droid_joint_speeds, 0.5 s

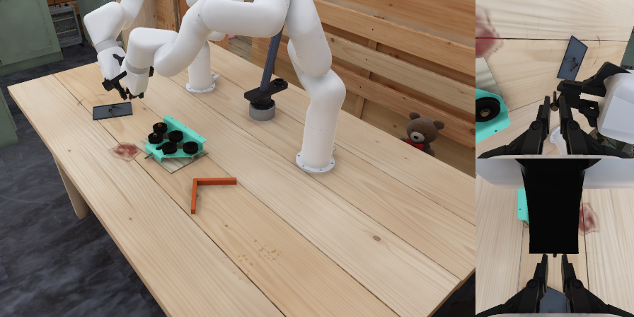R joints 31 -9 -36 146 41 53 -124, 421 -251 136, 0 60 -80, 100 0 0, 20. L joints 25 25 30 110 20 24 33, 421 -198 160, 0 -54 -84, 0 -84 54, 13. Camera 890 963 810, -49 -61 -62, -78 62 0

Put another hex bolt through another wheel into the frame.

[-0.24, -0.20, 0.24, -0.03, -0.48, 0.01, 1.45, 0.82, 0.38, -0.50, -0.42, 0.45, -0.73, 0.24, 0.80, 1.00]
